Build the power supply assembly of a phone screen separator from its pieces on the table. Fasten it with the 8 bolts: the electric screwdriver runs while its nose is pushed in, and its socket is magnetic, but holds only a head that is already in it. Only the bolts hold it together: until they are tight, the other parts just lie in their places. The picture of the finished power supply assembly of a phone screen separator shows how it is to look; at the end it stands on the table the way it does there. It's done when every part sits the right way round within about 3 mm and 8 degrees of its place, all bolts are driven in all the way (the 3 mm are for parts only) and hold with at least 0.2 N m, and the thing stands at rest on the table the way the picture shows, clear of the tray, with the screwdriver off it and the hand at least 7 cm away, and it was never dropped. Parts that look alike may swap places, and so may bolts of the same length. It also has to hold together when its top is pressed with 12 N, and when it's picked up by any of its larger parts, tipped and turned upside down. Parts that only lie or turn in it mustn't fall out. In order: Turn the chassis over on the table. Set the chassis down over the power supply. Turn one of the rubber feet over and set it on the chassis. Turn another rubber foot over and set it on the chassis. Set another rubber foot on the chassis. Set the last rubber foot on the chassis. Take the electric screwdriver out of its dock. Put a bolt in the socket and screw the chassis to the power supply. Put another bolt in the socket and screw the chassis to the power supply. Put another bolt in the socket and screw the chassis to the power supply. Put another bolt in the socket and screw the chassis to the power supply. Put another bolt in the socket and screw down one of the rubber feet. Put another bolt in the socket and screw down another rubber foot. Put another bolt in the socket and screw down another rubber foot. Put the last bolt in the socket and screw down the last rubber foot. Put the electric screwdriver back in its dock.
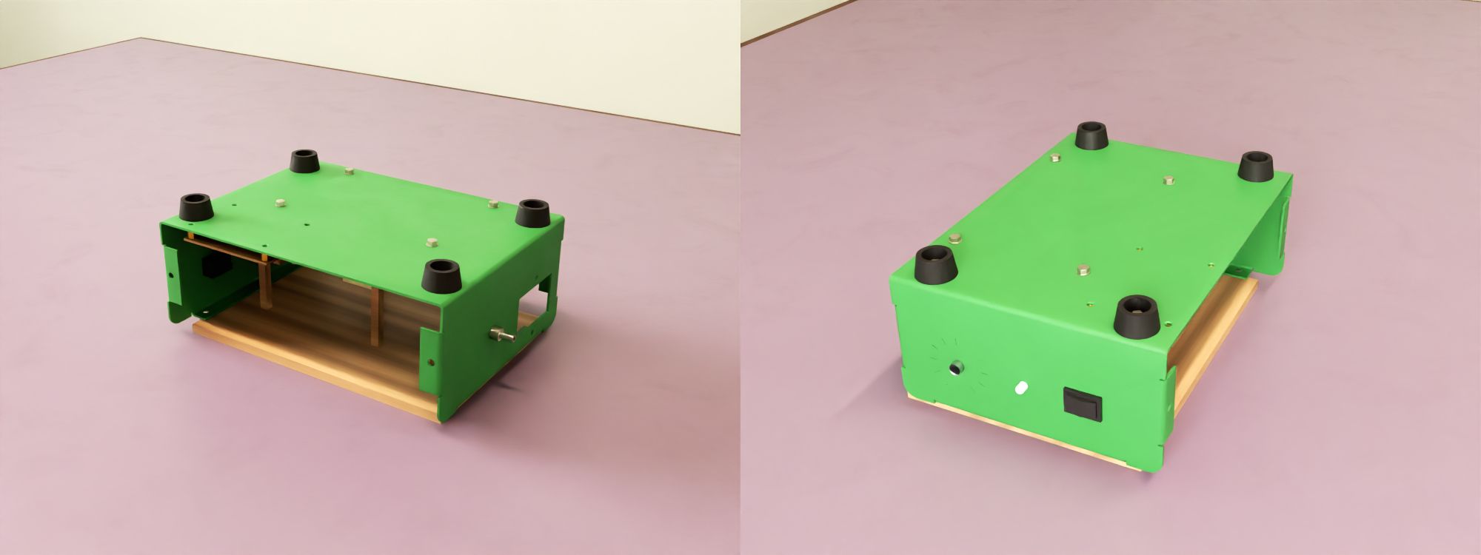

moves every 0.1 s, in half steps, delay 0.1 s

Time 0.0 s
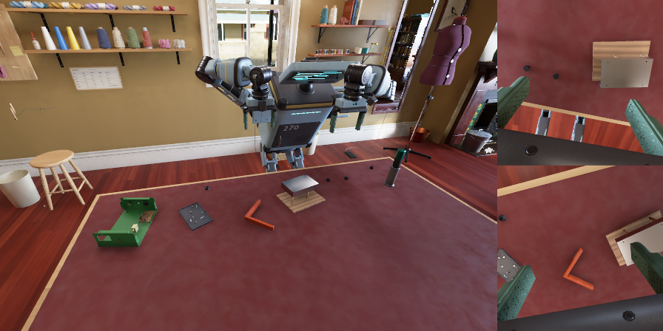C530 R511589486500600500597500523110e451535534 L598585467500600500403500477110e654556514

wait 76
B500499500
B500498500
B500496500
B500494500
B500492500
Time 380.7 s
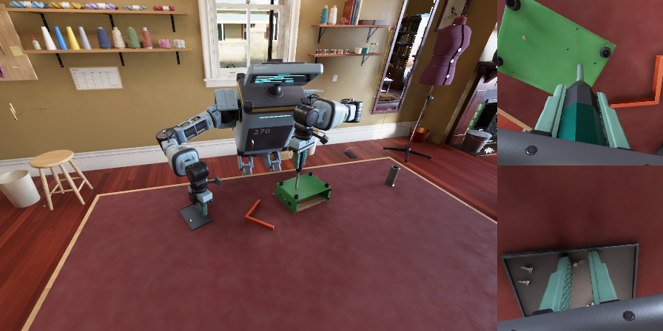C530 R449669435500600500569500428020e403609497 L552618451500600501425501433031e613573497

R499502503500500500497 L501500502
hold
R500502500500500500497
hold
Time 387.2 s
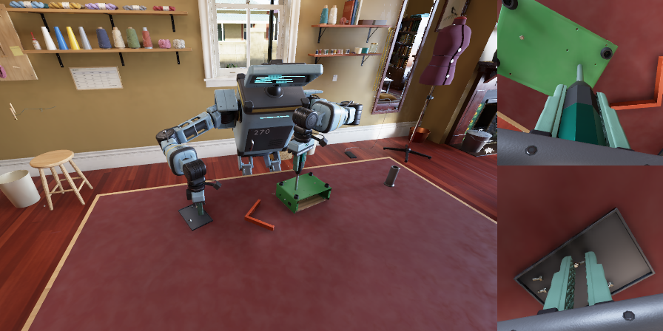C530 R447667433500600500522500402014e403610497 L552621451500600500426500433031e613576496

R500510500
R499506498
R500504500
R502502499500500500506
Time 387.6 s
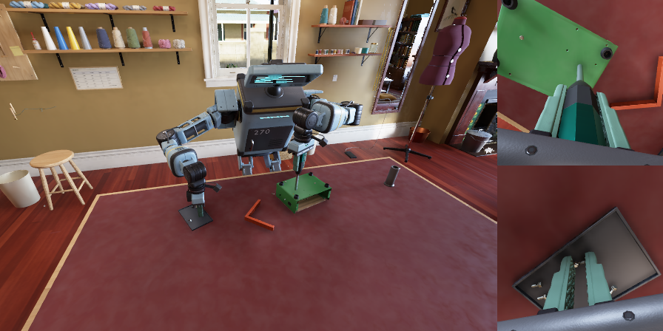C530 R447669433500600500520500402014e403611497 L552621451500600500426500433031e613576496

hold
hold
hold
R500496500500498500500 L500508500
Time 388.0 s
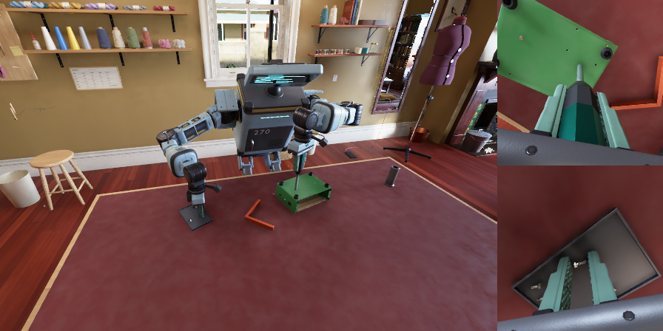C530 R447669433500600500520500402020e403611497 L552621451500600500426500433031e613576496

R500492500500496500500
R500488500500486500500 L500510500
R500486500500466500500
R501486497500448500497
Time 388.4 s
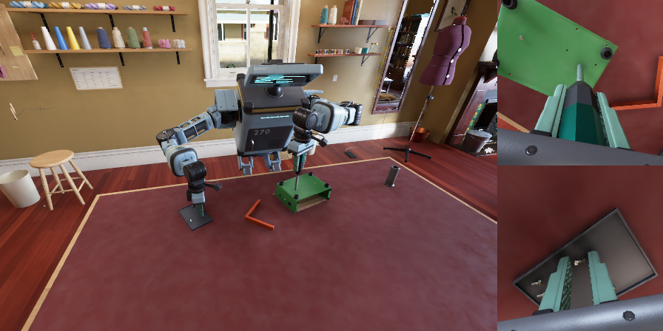C530 R447667434500600500529500404020e403610497 L552621451500600500426500433031e613576496

R502492495500432500500
R502496495500420500497
R500496496498416501500e501488497
R500496496498418501497 L500510500
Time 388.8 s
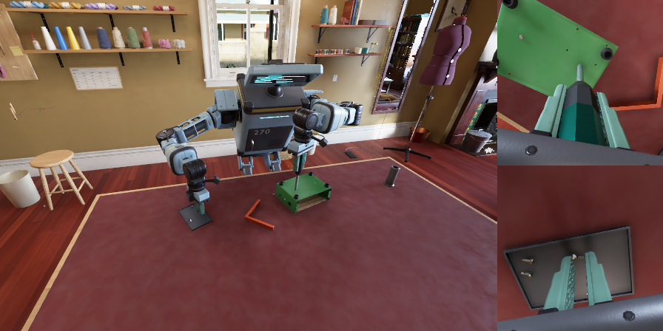C530 R447665433500600500574500433014e403608497 L552621451500600500426500433031e613576496

R500498496498418501500
R501500497500418500500
R500496496500422500500
R500496496498434501500
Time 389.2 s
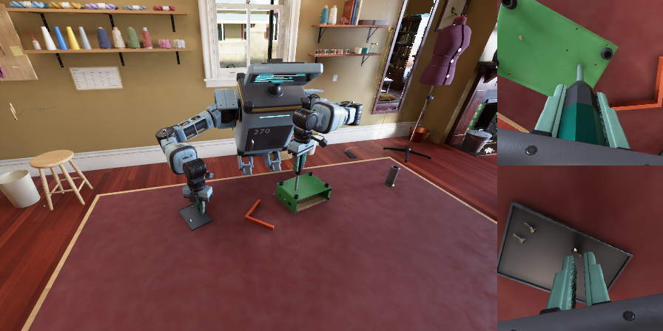C530 R447665432500600499599500488011e403607496 L552621452500600500426500433031e613576496

R503498496498452501500
R502500499500470500503
hold
R499502498500498500497
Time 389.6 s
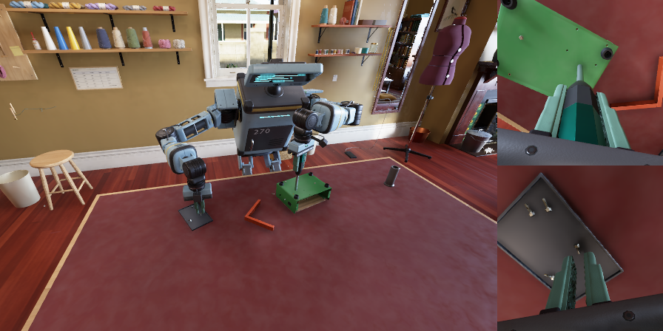C530 R447664432500600498598500519014e403607496 L552621452500600500426500433031e613576496

hold
R500500500
hold
hold
hold
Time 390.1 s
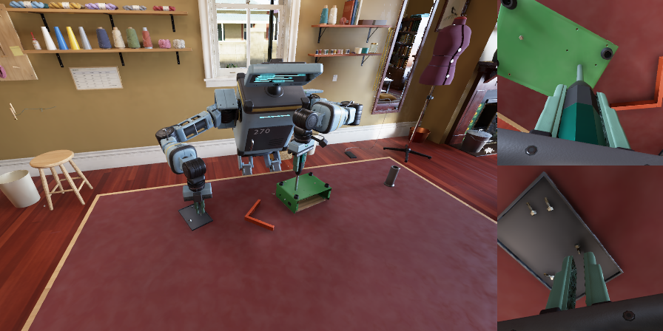C530 R447664432500600498598500520011e403607496 L552621452500600500426500433031e613576496

R500500500500500500503
hold
R501502497500500500497
R501502497500500500497
hold
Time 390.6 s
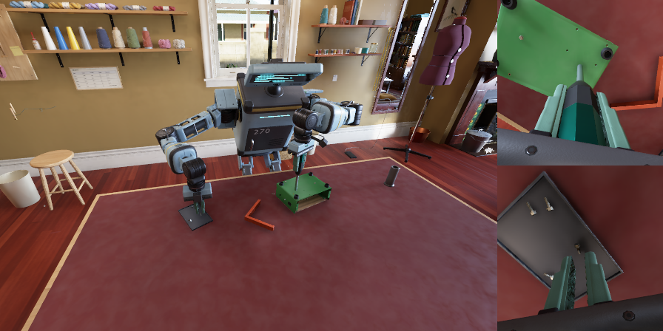C530 R447664431500600498598500520007e403607496 L552621452500600500426500433031e613576496

R500500500
hold
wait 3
R500500500501500502503
hold
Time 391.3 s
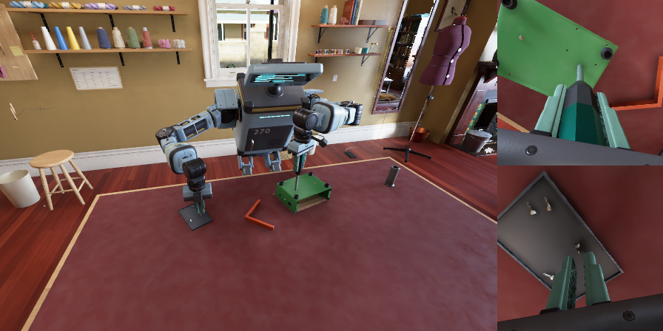C530 R447664432500600498598500520011e403607496 L552621452500600500426500433031e613576496

R500500500500500500497
hold
hold
hold
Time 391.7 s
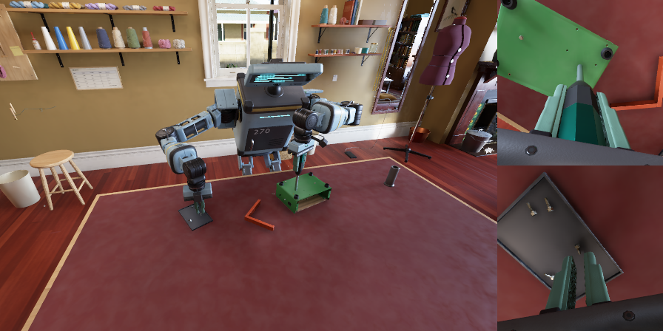C530 R447664432500600498598500520011e403607496 L552621452500600500426500433031e613576496

hold
hold
R501502497500500500503
hold
R500500500500500500497
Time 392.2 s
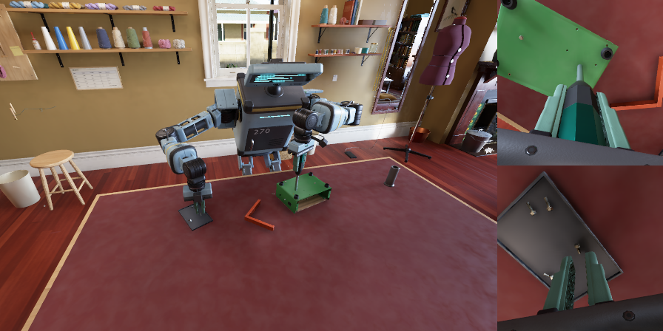C530 R447664432500600498598500520014e403607496 L552621452500600500426500433031e613576496

hold
hold
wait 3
R499502498500500500503
hold
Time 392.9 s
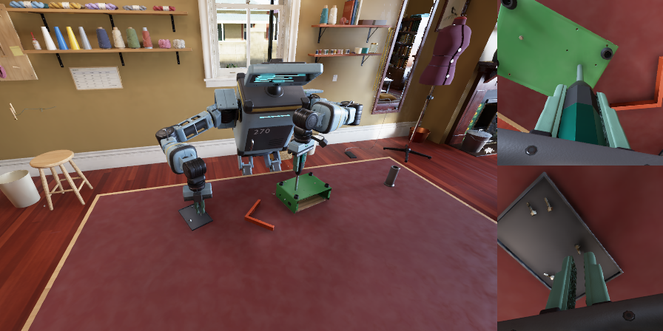C530 R447664432500600498598500520013e403607496 L552621452500600500425500433031e613576496

R502500499500500500497
hold
R500502500 L500506500
R500508500500498500500 L500502500
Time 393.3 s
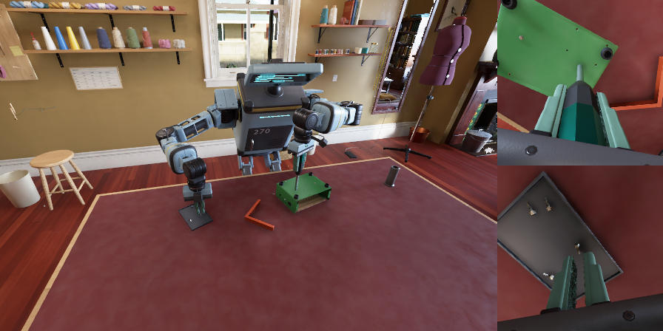C530 R447664432500600498598500520010e403607496 L552621452500600500425500433031e613576496

R500512500 L500496500
R500516500500496500500 L500490500
R498516501500496500503 L500476500
R498514501500496500500 L500456500
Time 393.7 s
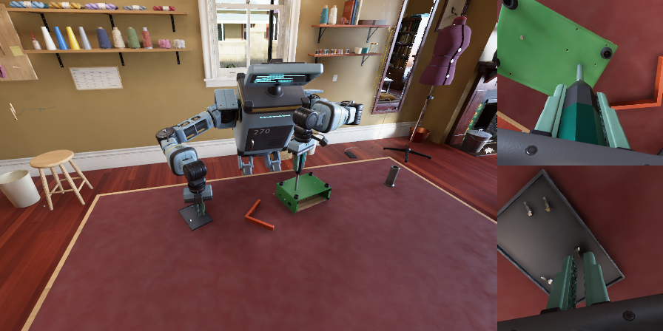C530 R447667432500600498597500522011e403608496 L552620451500600501425501433031e613576496

R498510501500498500497 L500454500
R500508500 L500462500
L498476501
R503502501 L498488501
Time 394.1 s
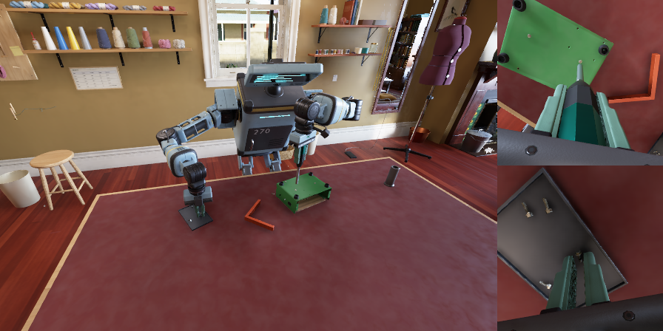C530 R447669432500600498597500524010e404609496 L552611451500600501425501433031e612571497

hold
hold
R500502500500500500497
hold
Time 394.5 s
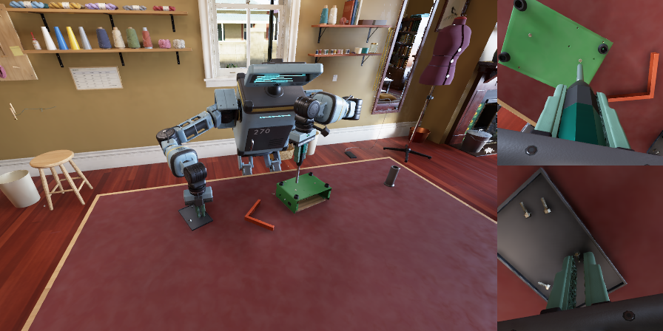C530 R447669432500600498597500524008e404609496 L551610451500600501425501433031e612571497

R498502501500500500497
L500500500
hold
hold
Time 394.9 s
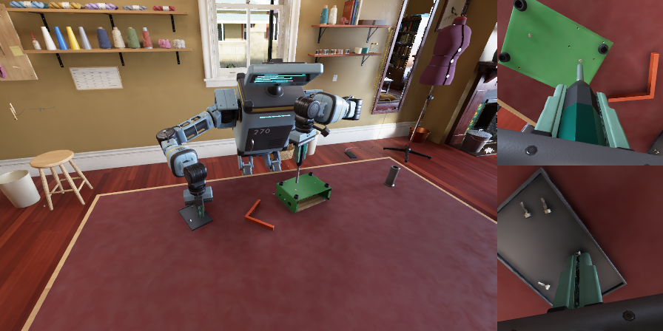C530 R447669432500600498597500524002e404609496 L552611452500600501425501433031e612571497

hold
R500502500500500500507
hold
hold
hold
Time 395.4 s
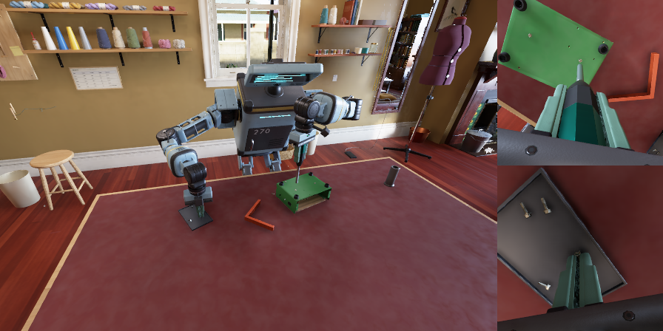C530 R447669432500600498597500524002e404609496 L552611452500600501425501433031e612571497

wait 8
R500500500
R500494500 L496498502
R500486500 L493496504
R506474503501504497500 L486494508
R516466507501510490500 L477492513
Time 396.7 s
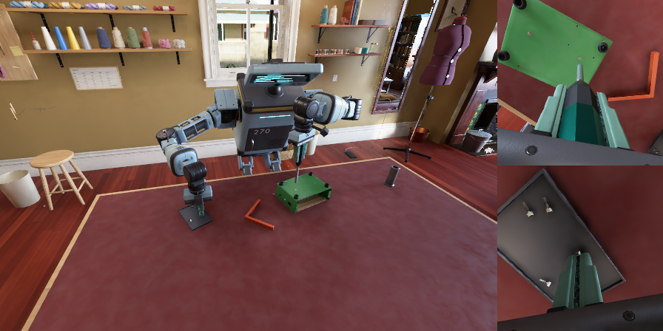C530 R448666432501600498597499522002e403608496 L550610452500600501426501433031e611570497

R534464516503522480500 L470492516
R553464526504536470500 L467490518
R573468537512548459500 L465490519
R590472547519558448500 L465488519
